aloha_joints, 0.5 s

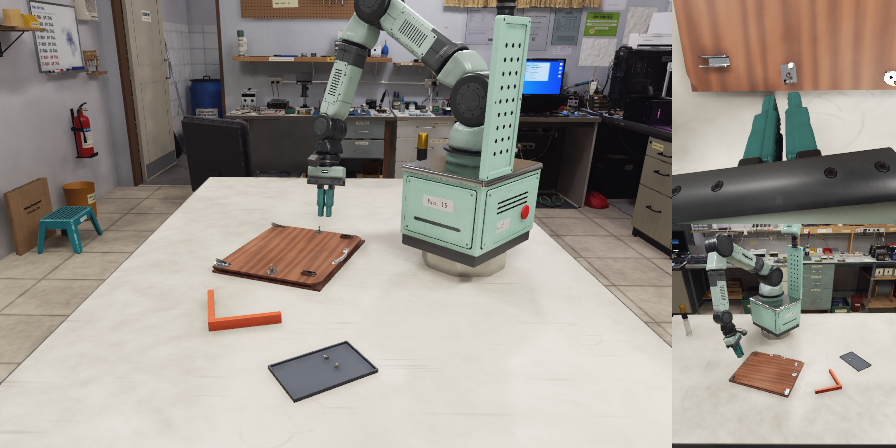R joints 0 51 17 118 6 18 62, 359 118 65, -16 23 -96, 83 56 -1, 10. Camera -596 1012 487, 67 -66 -33, -70 -72 1
[0.002, 0.894, 0.292, 2.066, 0.098, 0.321, 1.082, 0.11]

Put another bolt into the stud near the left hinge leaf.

[-0.216, 0.864, 0.157, 2.066, -0.060, 0.295, 1.025, 0.11]
